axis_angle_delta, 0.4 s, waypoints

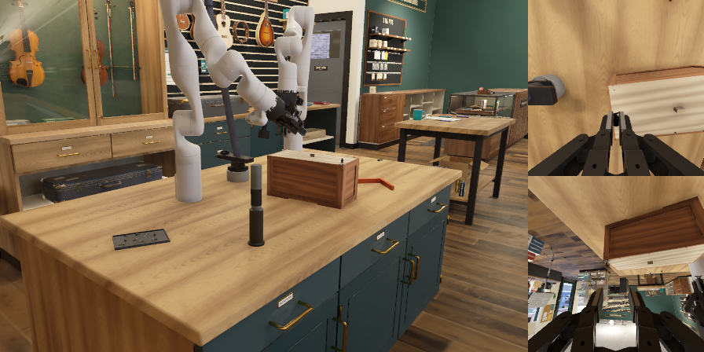R 465 -221 290, 21 78 -59, -97 26 0, 36. L 251 17 252, 0 0 -100, 100 0 0, 8. Camera 1226 -1304 464, -62 75 -24, 77 64 1

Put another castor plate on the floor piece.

right position: 0.0 0.0 0.0
left position: -0.7 0.8 -2.3; rotation: 0.02 0.00 -1.00 7.3; gripper: 0.0
